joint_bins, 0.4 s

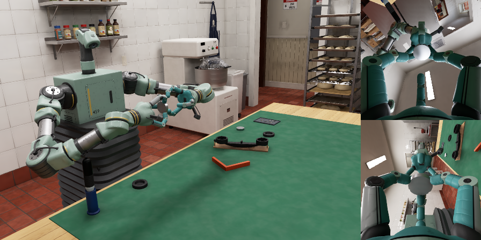R joints 59 37 -49 106 -64 49 -33, 485 10 343, 0 100 1, -50 1 -87, 44, tips 0 -30 133, 25 14 132, -26 15 132. L joints 66 50 -59 105 -42 50 9, 482 62 343, 0 -100 0, 100 0 0, 56, tips 0 36 137, 31 -18 137, -31 -18 138. Torso joints 305. Base. Camera 1329 -884 671, -62 73 -30, 77 63 -5

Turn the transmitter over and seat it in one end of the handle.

128 128 127 128 128 128 128 51 128 128 128 128 128 128 128 128 128 128 129 128 127 128 129 127 102 128 128 128 128 128 128 128 128 128 128 128 128 128
